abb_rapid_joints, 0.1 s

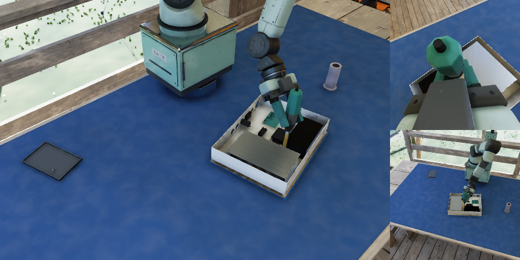R joints -36 52 -30 139 9 -46 31, 458 -31 134, 72 -20 -66, -26 -97 1, 38. Camera 876 -760 830, -55 49 -68, 67 74 0
MoveAbsJ [-35.9,51.6,-29.5,138.6,9.4,-46.5,30.6], vmax, fine, tool0;
g_MoveTo 38.4;

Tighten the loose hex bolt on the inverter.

MoveAbsJ [-35.6,52.1,-29.3,138.4,9.2,-46.6,30.8], vmax, fine, tool0;
g_MoveTo 0.4;
